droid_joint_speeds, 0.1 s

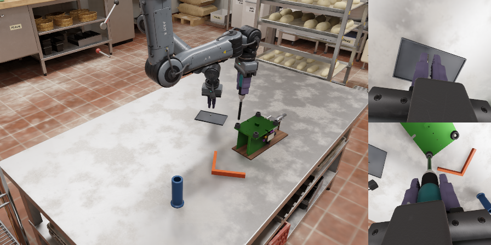R joints -1 1 -31 103 3 -102 16, 367 -53 1053, -1 0 -100, 20 -98 -1, 34. L joints -11 11 -25 75 13 -62 88, 299 241 818, 6 20 -98, 96 -29 0, 10. Torso joints 716. Base. Camera 51 -1184 1616, 6 84 -53, 100 -7 1

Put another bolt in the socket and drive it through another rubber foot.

[-0.01, 0.02, -0.01, 0.03, 0.04, -0.02, 0.07, 0.74, 0.02, -0.02, -0.01, -0.05, 0.00, 0.03, 0.00, 0.90, 0.000, 0.000, 0.000, 0.00]
